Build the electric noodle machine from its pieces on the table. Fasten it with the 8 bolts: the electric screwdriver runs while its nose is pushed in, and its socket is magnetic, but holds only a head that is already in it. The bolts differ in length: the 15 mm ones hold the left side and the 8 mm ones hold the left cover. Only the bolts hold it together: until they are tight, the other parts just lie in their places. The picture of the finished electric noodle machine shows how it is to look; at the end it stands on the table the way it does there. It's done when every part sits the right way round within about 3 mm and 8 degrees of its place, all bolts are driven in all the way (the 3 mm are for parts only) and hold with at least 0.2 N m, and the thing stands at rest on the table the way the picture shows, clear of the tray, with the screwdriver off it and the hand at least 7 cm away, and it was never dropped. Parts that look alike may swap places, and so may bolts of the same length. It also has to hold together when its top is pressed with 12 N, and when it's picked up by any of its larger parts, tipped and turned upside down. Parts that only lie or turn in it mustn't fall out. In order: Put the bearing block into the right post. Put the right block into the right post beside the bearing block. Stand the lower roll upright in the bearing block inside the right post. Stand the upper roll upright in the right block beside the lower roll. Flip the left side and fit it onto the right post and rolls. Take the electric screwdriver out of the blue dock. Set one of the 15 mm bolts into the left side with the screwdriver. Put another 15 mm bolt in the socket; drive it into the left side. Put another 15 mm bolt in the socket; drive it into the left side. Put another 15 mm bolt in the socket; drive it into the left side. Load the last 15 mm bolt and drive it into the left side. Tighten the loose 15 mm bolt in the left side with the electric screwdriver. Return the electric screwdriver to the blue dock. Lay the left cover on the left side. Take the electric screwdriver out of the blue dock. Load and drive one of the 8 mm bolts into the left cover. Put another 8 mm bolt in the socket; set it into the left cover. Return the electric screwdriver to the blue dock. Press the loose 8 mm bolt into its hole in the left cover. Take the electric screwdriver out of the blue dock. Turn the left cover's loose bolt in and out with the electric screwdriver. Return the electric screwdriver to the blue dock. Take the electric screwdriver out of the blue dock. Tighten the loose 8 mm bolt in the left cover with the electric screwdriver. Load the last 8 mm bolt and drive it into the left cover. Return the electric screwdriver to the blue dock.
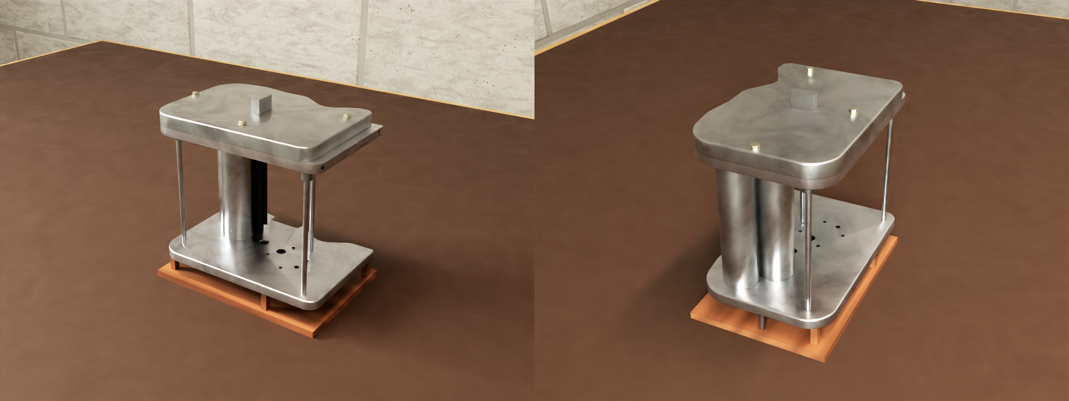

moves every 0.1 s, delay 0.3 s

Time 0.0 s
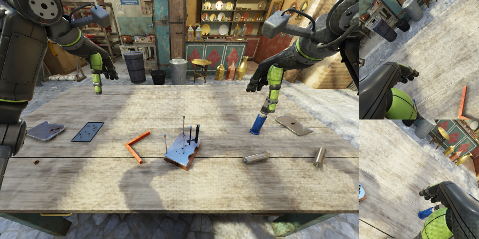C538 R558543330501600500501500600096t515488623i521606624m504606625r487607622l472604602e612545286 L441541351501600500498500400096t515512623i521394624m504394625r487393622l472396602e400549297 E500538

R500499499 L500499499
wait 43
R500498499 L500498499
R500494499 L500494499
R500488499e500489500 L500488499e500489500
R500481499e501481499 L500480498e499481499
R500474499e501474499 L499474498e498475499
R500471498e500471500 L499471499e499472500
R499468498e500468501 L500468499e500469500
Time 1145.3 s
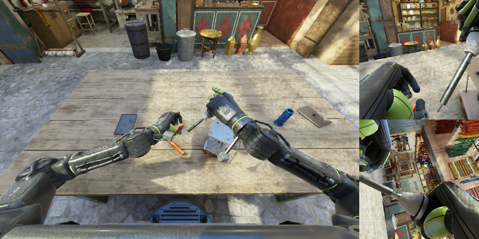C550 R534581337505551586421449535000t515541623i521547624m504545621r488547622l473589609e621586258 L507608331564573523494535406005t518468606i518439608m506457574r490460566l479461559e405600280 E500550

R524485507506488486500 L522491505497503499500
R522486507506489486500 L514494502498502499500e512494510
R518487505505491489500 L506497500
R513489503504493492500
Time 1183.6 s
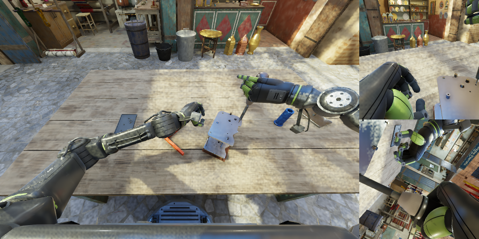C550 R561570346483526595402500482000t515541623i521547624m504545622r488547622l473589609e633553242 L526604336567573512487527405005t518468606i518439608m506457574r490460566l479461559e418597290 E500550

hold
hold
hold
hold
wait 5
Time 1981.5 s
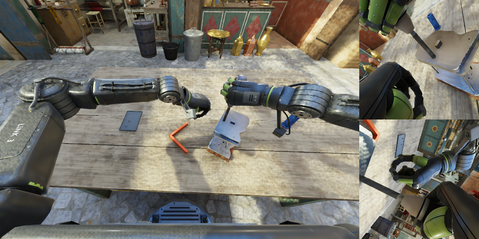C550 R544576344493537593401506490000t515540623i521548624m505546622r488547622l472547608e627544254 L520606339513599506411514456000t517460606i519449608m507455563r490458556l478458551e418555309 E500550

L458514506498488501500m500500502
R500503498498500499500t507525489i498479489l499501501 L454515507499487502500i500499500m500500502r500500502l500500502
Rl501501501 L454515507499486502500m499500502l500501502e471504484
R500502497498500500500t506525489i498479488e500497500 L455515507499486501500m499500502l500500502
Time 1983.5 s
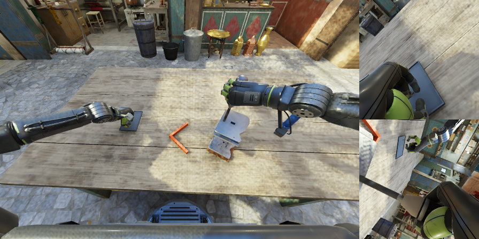C550 R544577343492539592401506489000t515540623i521547624m505546622r488547622l472548609e628543254 L430636354501600501485501401004t518467606i518439608m506456574r490459566l479461560e377564277 E500550

R501500498499500500500 L494501501500498500500
R501498498501500500500i498480489l502500500
R500498498
R500498499501500500500
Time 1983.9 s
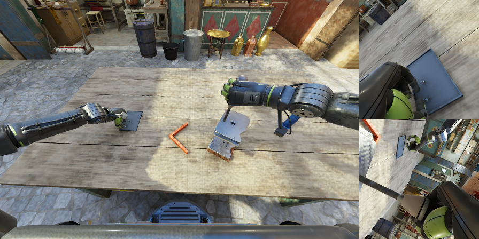C550 R544577343492539592401506489000t515540623i521548624m505546622r488547622l471548609e628543254 L422639356501600500494500400004t518467606i518439608m506456574r490459566l479461560e376565274 E500550

hold
hold
hold
hold
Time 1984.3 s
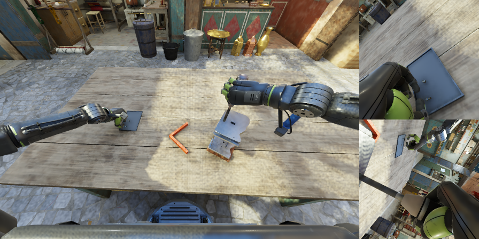C550 R544576344492537593401507489000t515540623i521548624m505546622r488547622l473548609e628544254 L422639356501600500494500400004t518467606i518439608m506456574r490459566l479461560e376566274 E500550

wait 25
Rt506525489
hold
hold
hold
hold
hold
hold
hold
hold
hold
hold
hold
hold
hold
hold
hold
hold
hold
hold
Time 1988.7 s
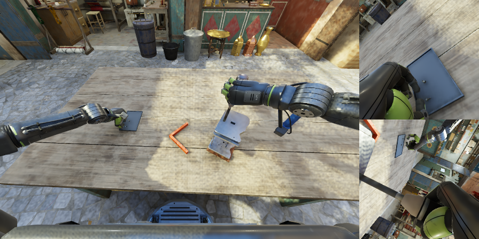C550 R544576344492537593401507489000t515540623i521548624m505546622r488547622l473548609e628544254 L422639356501600500494500400004t518467606i518439608m506456574r490459566l479461560e376566275 E500550

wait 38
R500499498
R500497498
R500493498
R499487498
R497481497500500502500t505525489
R493480496500501503500t506525489l498500500 L500498498
R489484496499501506500
R483492495499501509500l499500500
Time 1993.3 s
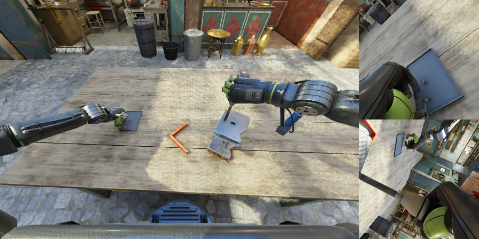C550 R544573343492537593401506489000t516540623i521548624m505546622r488547622l473548609e628543253 L422639356500600500494500400004t518467606i518439608m506456574r490459566l479461560e376565274 E500550

R479500494499501512500l501500500
R476505493499501514500
R476508492499501514500t505525489l502499499e497524514
R474509490500501515500e495528515 Le501497502
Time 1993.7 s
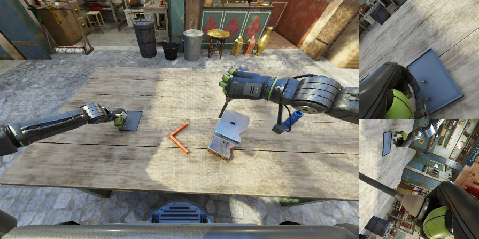C550 R538568342490536593401496491000t515540623i521548624m505546622r488547622l471548609e628543255 L422639356501600500494500400004t518467606i518439608m506456574r490459566l479461560e376565274 E500550

R473509489500502516500
R472511490500502517500
R471515492499501517500 Lt500498500i500502500
R471519493499501518500e482552514 L501501499i500502499m500500499r500500499l500500499
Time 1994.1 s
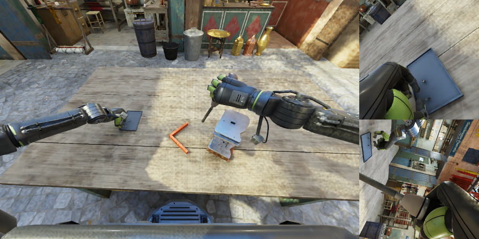C550 R527571339483534593404474492000t515540623i521548624m505546622r488547622l473547608e626553261 L422639356501600500494500400004t518467606i518439608m506456574r490459566l479461560e376565274 E500550

R473525493500502518500 L502503499500499500500t500498499i500502499m500500497r500500497l500500497
R473532492500502517500 L502506499i500502499
R472536492500502517500e467568488 L502507498500498500500m500500497r500500497l501500497
R473537493500502517500 L502507498m500500497r500500497l500499498
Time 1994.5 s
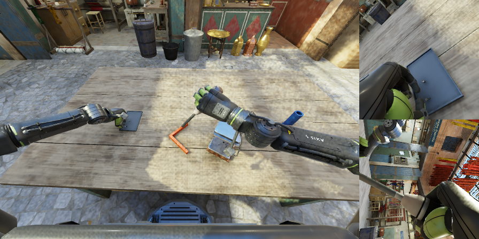C550 R515580336477530593413450495000t515540623i521548624m505546622r488547622l474547608e620573268 L422640356501600500494500400002t518465606i518440607m506456573r490459566l479461559e376565275 E500550

R474536493499501517500e459563471 L502505499t500499500r500499498
R476532493499501515500e460551471 L502505498500499500500i500501500r500499498
R477527493500502513500e464536478 L501506498t500500501i500499501m500500505r500501505l500501504
R482519494500501510500 L500505499t500501501i500499501r500501505
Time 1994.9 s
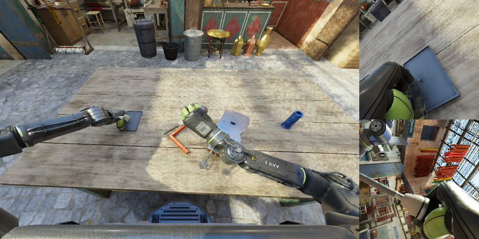C550 R503595334473524593429430497000t515540623i521548624m505546622r488547622l474547608e607602263 L423643355501600500496500400000t518464605i518442607m506456569r490459562l479460556e377567275 E500550

R489513496500500506500 L500503499l501501503
R496507497500500503500 L501502499
L501501499m500500501
L501501499
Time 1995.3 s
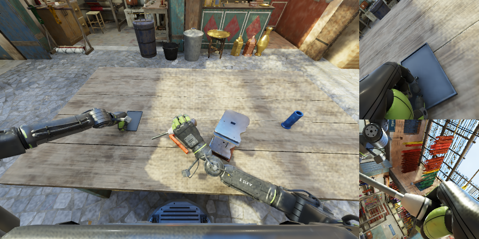C550 R494605332471519594442418499000t515540623i521548624m505546622r488547622l474547608e592618254 L423646355501600500497500400000t518464606i518441608m506457573r490460566l478461559e378568276 E500550

hold
hold
Lt500500501
hold
hold
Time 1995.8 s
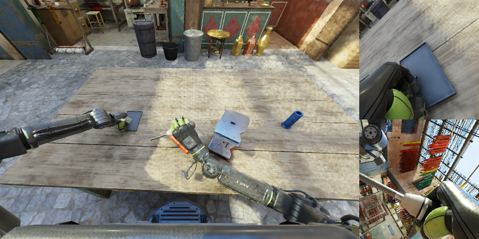C550 R493607332470519594444417499000t515540623i521548624m505546622r488547622l474547608e591619253 L423647355501600500497500400001t518464606i519441608m506457574r490460566l479461559e378569276 E500550

hold
Ri498481490
Lt500501501
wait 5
Rt506524490 Lt500497500i500505500
Lt500496500
Li500505500
L501500499i501505500
Lt500497500
Lt500497500
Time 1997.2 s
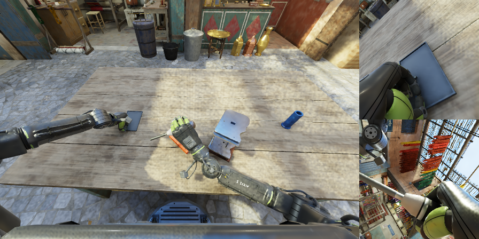C550 R493607332470519594444417499000t515540623i521548624m505546622r488547622l474547608e591619254 L423647355501600500497500400000t517462606i519445608m506457574r490460566l479461559e378569276 E500550

Lt500499499i500501499
Lt500499498i500502498m500500497r500500498l500499498
Lt500498498i500503498r500500497l500500498
L500500499m500500497l500500497
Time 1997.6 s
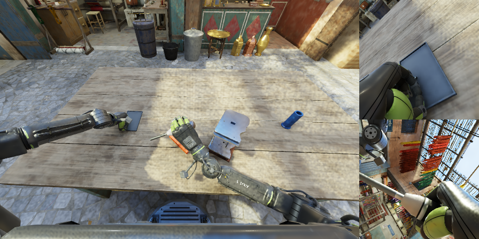C550 R493607332470519594444417499000t515540623i521548624m505546622r488547622l474547608e591619254 L423647356501600500497500400000t517460607i519447608m506457574r490460566l479461559e378569276 E500550

Lm500500497r500500497l500500498
Lm500500497r500499498
Rl499500500 Lr500499498l500499499
hold
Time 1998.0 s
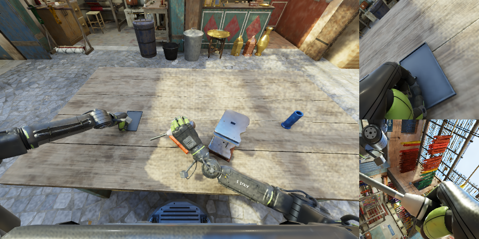C550 R493607332470519594444417499000t515540623i521548624m505546622r488547622l474547608e591619253 L423647355501600500497500400000t517461606i519448608m506456571r490460563l479461557e378569276 E500550

hold
Rl501499500
Rt505524490
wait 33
Rl501499499
hold
hold
hold
Rl499500500
hold
hold
hold
hold
Li501503499
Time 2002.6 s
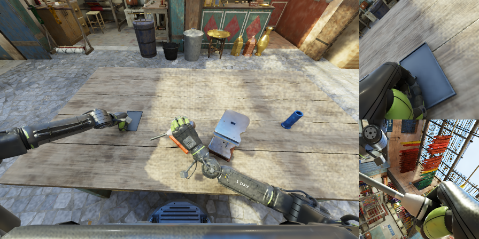C550 R493607332470519594444417499000t515540623i521548624m505546622r488547622l473546607e591619253 L423647356501600500497500400000t517461606i519448608m507456569r490459561l479460555e378569276 E500550

hold
hold
hold
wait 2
Rt504524490
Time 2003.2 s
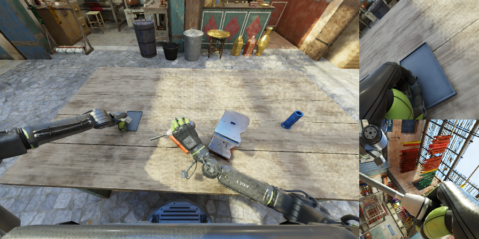C550 R493607332470519594444417499000t515540623i521548624m505546622r488547622l473546607e591619253 L423647356501600500497500400000t517461606i520448608m506456569r490459561l479460555e378569276 E500550

hold
hold
Lt501498499
hold
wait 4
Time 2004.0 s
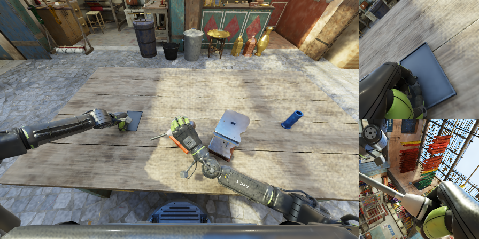C550 R493607332470519594444417499000t515540623i521548624m505546622r488547622l473546607e591619253 L423647356501600500497500400000t518461606i520448608m506456569r490459561l479460555e378569276 E500550

hold
hold
hold
hold
Rt505524490
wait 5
Li500503498
Lt501495498i500505497m500499498r500499498l500500499
Lm500500497r500499497l500499498
Lm500500497
Lm500500497r500499497l500499498
Rl499500500 L500499499l500499498
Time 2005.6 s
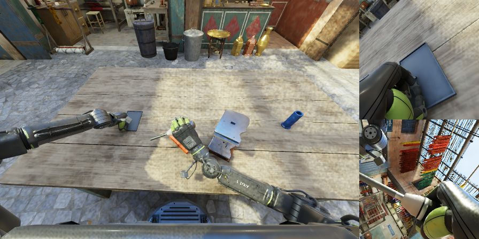C550 R493607332470519594444417499000t515540623i521548624m505546622r488547622l473546607e591619253 L423647356501600500497500400000t518461606i519448608m507456567r490458560l479460555e378569276 E500550

L500498498m500499498
L500497498l500500499
L500496499r500499499
L501494500
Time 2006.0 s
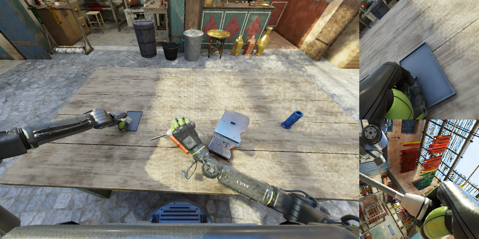C550 R493607332470519594444417499000t515540623i521548624m505546622r488547622l473546608e591619254 L423647355501600500497500400000t518461606i519448608m507456564r490457557l478458552e378569276 E500550

L502492500
L502490499
Rl500499500 L501488499501501500500
L501486498501502501500
